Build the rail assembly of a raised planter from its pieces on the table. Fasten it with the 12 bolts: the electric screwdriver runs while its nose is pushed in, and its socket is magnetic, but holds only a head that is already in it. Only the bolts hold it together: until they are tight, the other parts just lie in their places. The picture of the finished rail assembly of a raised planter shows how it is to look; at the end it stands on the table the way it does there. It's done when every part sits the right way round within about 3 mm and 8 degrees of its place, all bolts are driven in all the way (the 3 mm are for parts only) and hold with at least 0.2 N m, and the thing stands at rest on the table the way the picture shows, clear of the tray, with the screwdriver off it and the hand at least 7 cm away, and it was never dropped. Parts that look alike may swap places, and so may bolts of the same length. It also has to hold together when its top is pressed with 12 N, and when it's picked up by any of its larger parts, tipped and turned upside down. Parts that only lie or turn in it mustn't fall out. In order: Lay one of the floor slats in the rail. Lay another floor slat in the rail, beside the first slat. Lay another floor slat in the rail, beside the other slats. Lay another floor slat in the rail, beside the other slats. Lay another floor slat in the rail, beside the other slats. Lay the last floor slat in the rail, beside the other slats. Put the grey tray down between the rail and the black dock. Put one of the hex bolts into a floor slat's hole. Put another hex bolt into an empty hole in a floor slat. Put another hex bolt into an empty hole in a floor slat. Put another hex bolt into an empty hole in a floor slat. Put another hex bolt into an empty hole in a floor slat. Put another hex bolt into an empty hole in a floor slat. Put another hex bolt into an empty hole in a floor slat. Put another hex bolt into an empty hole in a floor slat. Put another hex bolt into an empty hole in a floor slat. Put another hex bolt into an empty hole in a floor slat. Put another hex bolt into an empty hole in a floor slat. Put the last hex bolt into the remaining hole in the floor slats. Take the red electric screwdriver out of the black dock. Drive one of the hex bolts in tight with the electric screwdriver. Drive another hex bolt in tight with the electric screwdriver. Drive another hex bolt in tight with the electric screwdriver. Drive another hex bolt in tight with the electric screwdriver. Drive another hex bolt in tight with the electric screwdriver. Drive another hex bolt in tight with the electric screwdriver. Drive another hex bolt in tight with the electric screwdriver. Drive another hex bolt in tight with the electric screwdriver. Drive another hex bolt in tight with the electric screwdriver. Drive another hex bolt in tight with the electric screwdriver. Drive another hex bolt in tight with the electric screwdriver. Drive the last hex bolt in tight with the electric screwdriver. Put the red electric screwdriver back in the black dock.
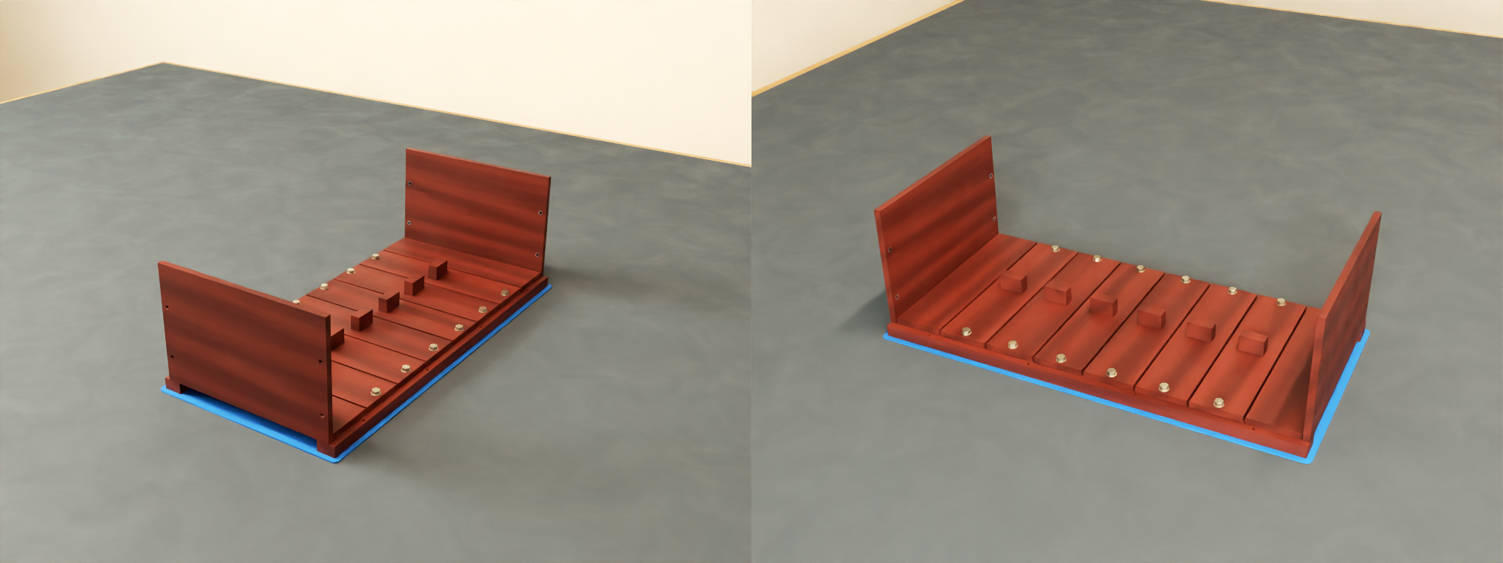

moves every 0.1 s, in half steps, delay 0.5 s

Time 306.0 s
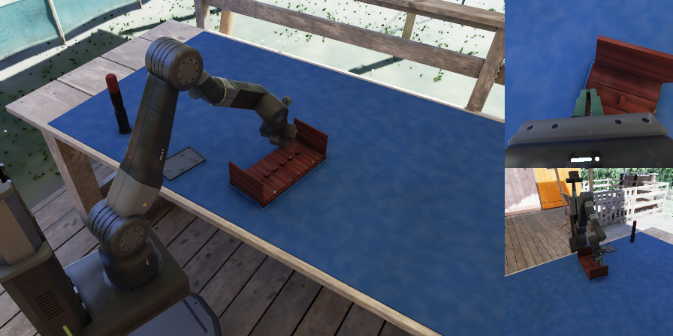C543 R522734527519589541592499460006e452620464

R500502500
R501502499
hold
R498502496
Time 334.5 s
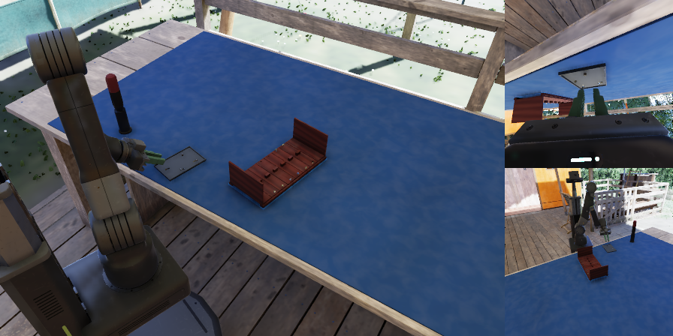C543 R422728504566561544446498584016e396606450

hold
hold
hold
hold
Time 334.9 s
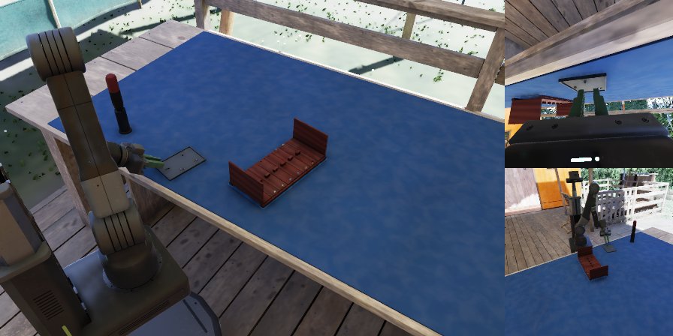C543 R421731504566561544444501583016e392609456

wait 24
R504500496499498501500
R508500494499494501500
R508500494501494501500
R506500494501494501500
hold
hold
R501500501
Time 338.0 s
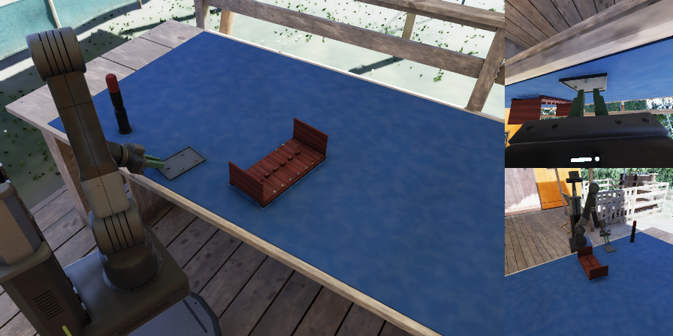C543 R422731503565561544443501582016e393608455

hold
hold
hold
hold
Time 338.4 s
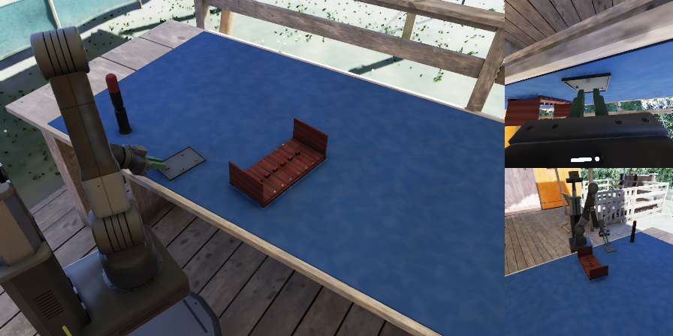C543 R423731502563562547441500580016e395608455

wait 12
R501500499500500500495
R504506501500502500500
R507510504500504500500
R510512504500504500505
R510512504500504500500
R509514505
R507516504500502500500
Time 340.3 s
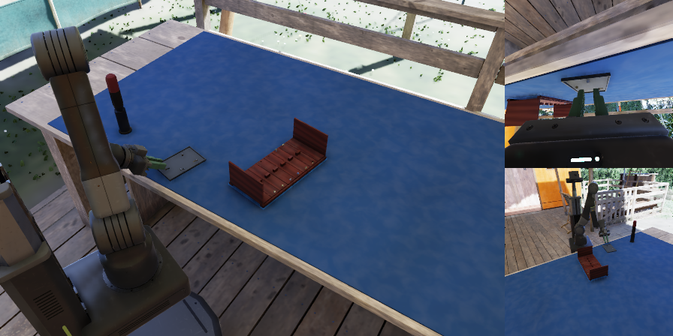C543 R423731503563562547441500580016e395608455

R504514501
R503512500500502500500
hold
R501504499500500500489
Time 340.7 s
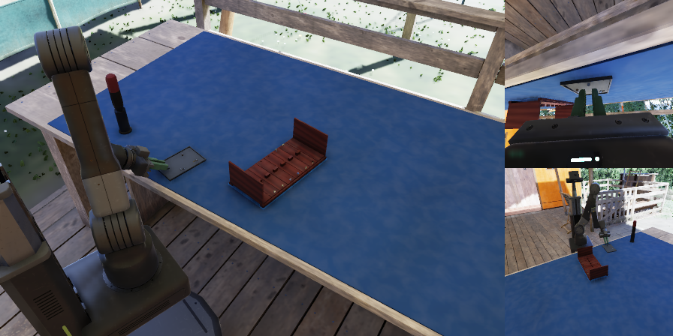C543 R424734504565562545443500582011e395610460

hold
hold
hold
hold
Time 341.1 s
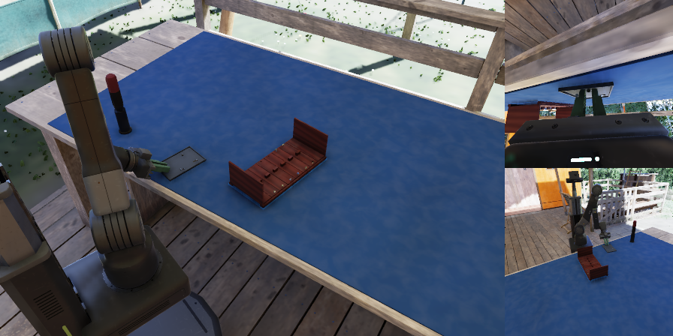C543 R425737504566561544444500583011e394612465

hold
hold
hold
hold
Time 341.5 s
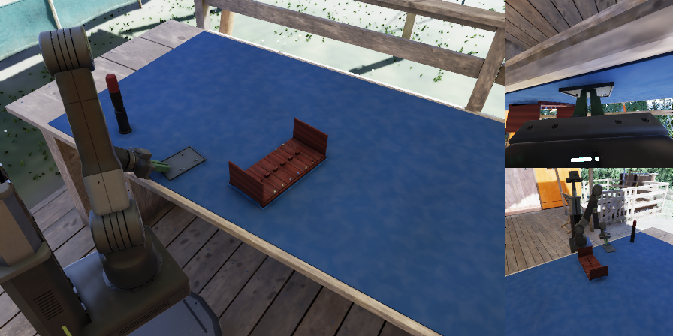C543 R425737504566561544444500583006e394612466

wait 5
R500498500
R501480499503506506500
R504458498510512513500
R510438498519520518500
R518432501523526522500
R526442502527530523500
R534456505527532523500
R543474505526532525500
R548486505526532525500
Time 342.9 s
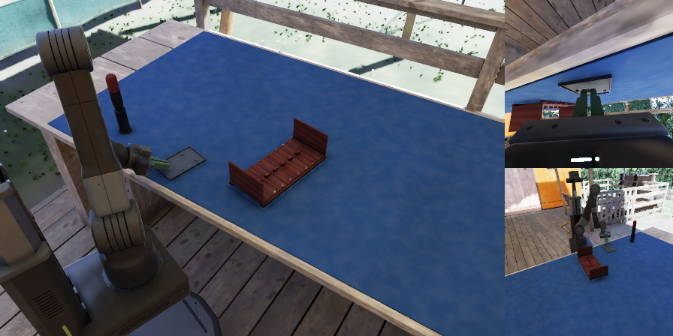C543 R425733505565562543448495585006e396609458

R551492505527534523500
R551494505526534522500
R550494506525534523500
R550496506525534523500
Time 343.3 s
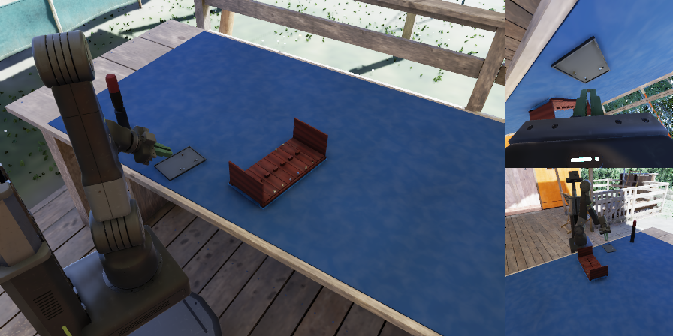C543 R431720505563566542471471591006e404603438

R551496507526536522500
R551496507526536522500
R551496505523536522500
R551494505523536522500
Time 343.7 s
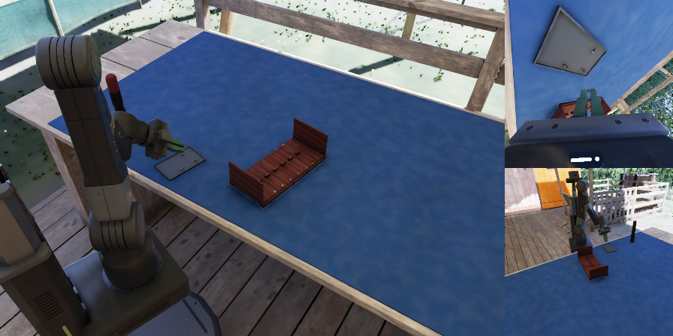C543 R442718506560569539501450587006e409602434

R551496505525536521500
R551496505523536519500
R550494506522536521500
R550494506523538522500
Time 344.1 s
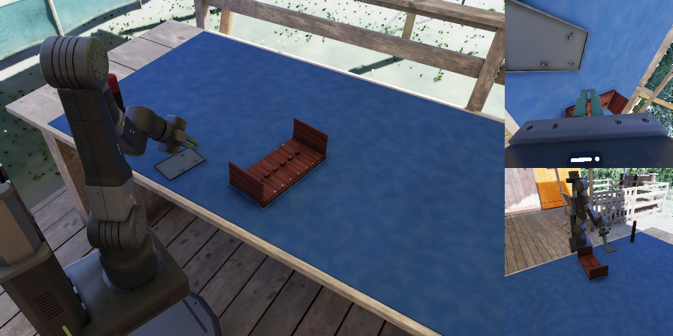C543 R453717508558573537533438571006e411602433

R550494506522538521500
R550494506520538519500
R551494505520540519500
R551494505522540518500
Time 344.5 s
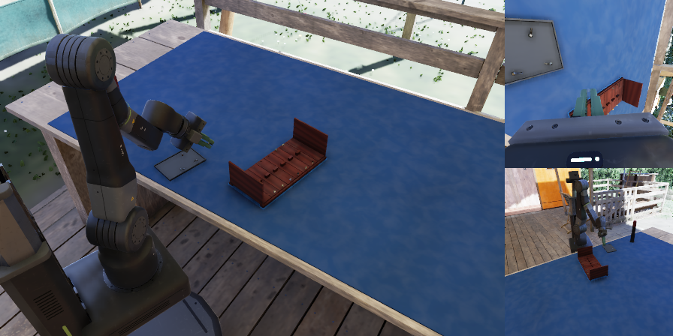C543 R464717509555576534560435547006e414602435

R550494506522540518500
R551494505520540519500
R551494505519540518500
R550494506519540518500
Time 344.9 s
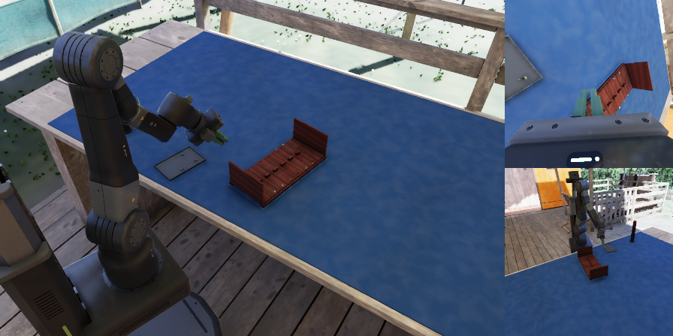C543 R475715511552579532579441516006e417602437

R550494506519542518500
R551496505517542517500
R548498505517540517500
R544502503516540515500
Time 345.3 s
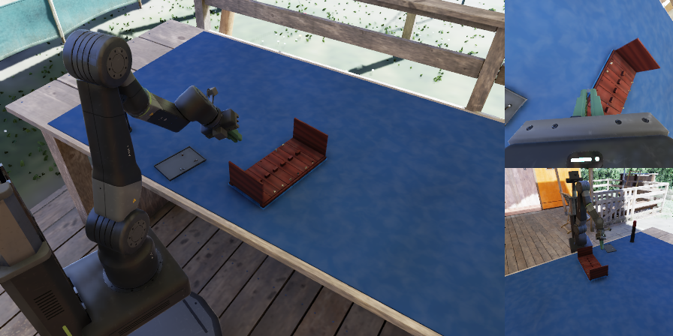C543 R486714512549582529587454482006e420603441

R538512503514538514500
R530524504513534512500
R520534502513530510500
R513542501513528510500
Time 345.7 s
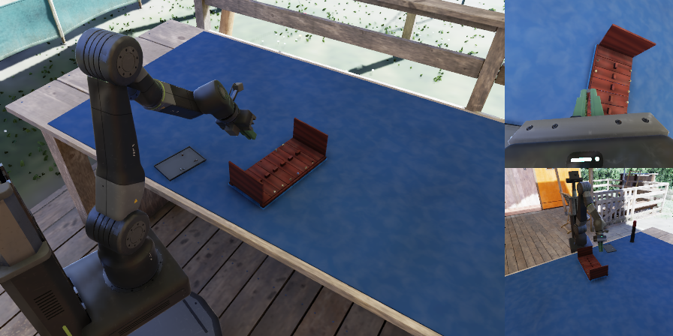C543 R498714513547585526581471450006e425605445

R507548498510524510500
R506548497509522508500
R503542497506518506500
R500532497504512504500
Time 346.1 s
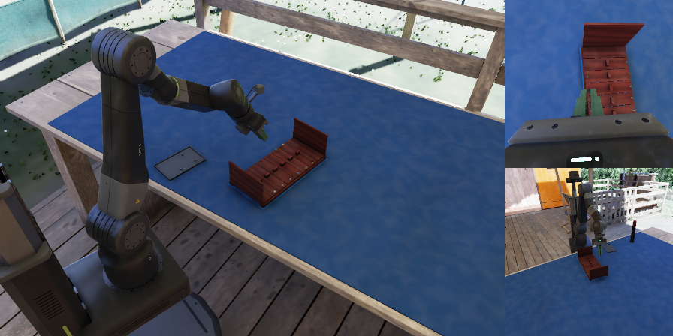C543 R506717514544587523566486426006e430607451

R499516499
hold
hold
hold
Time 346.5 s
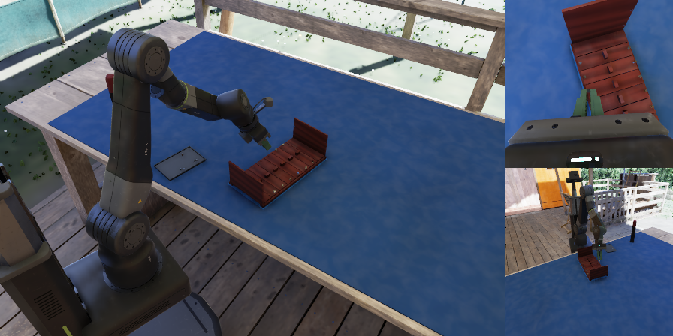C543 R508727515542588521551497414006e436611457

hold
hold
hold
hold
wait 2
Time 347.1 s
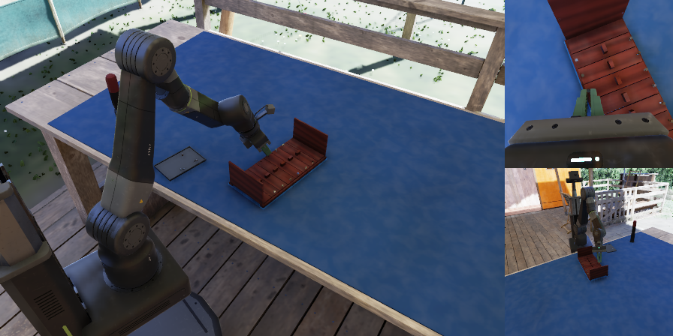C543 R508731514542589521546499411006e438613460

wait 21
R499500499
R499504499
R497510497
R497510497
R499508499
R499506499
R497504497
R499502499
hold
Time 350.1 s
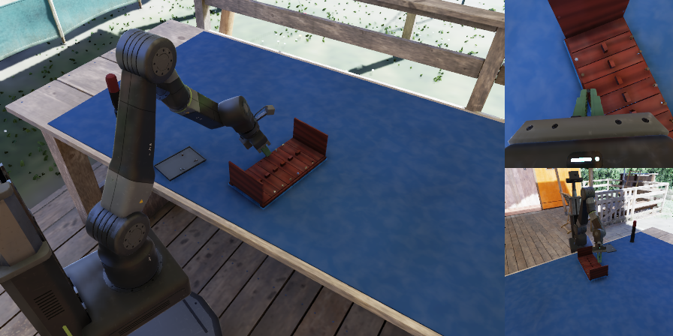C543 R508733514541589521546499411006e438613461

R500500500
R500500500
R501500499
hold
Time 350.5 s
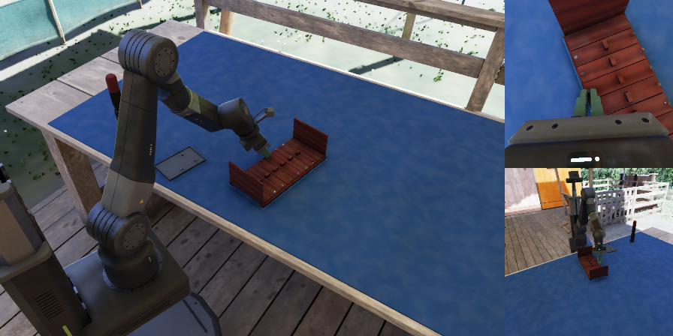C543 R508734514542589521546499411006e439614461

R500498497
R497498497
R497500497
R499500499
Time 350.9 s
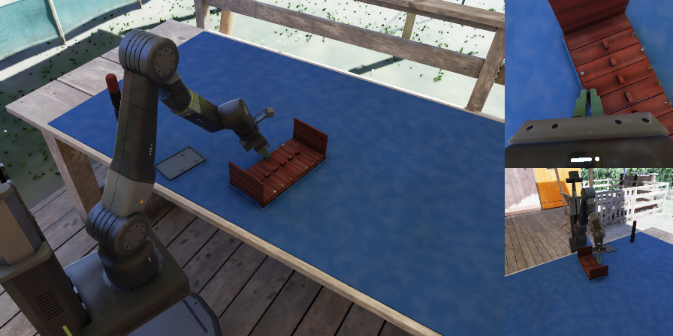C543 R508735514541589521546499411006e439614462

R500500500
hold
hold
hold
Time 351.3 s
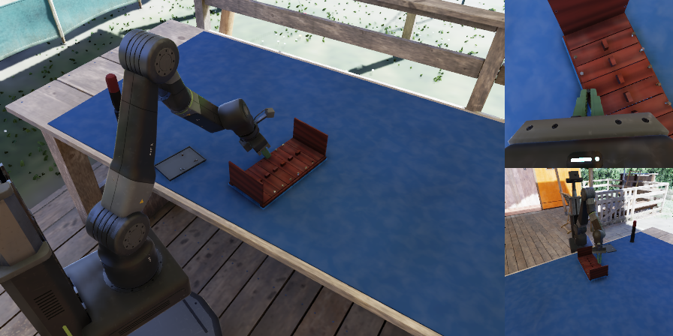C543 R508735514541589521546499411006e439614461

hold
hold
hold
hold
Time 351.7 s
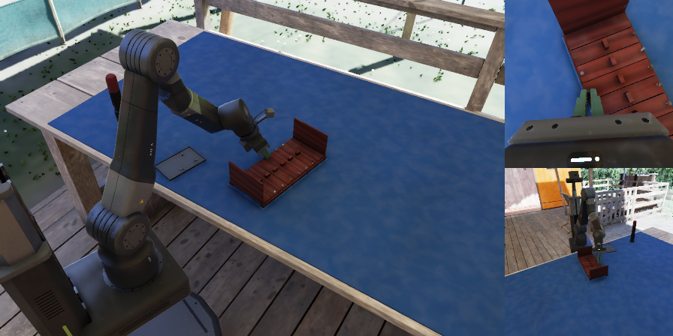C543 R508735514541589521546499411006e440614462

hold
hold
hold
hold
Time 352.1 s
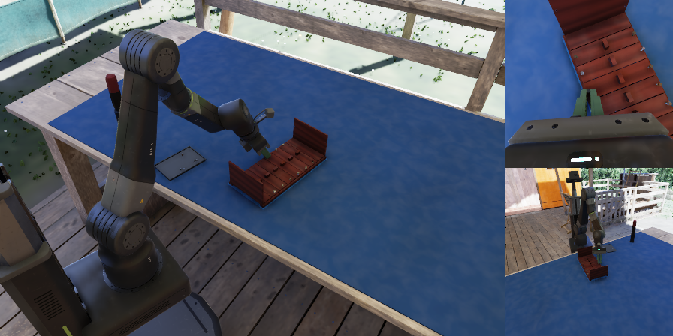C543 R508735514541589521546499411006e439614462

hold
hold
hold
hold
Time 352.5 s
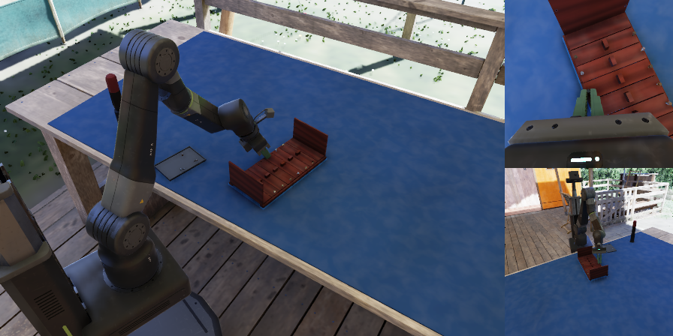C543 R508735514541589521546499411006e439614462

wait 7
R499498499500502500515
R499498499500502500505
hold
hold
hold
hold
R497492497500498500500
R494474497497492497500
R484460496494484494504
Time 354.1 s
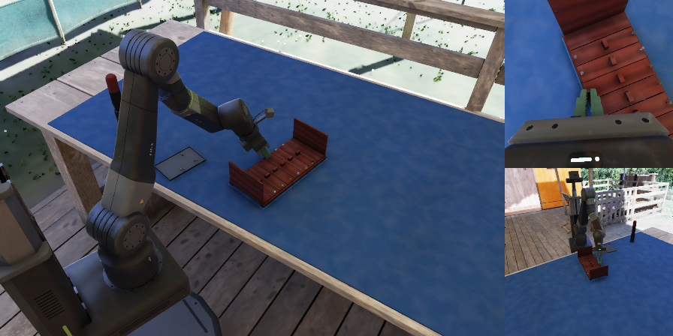C543 R508735514542589520546499411007e439614462

R472464495488472489500
R463476492484464485500
R460488492481458482500
R459494491481456482500
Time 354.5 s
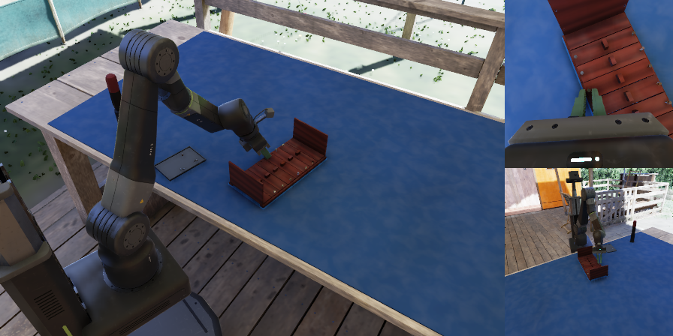C543 R508734514541589520546499411011e439614461

R459498491480458483500
R457498492478458482500
R459498494478458482500
R460498492478458482500
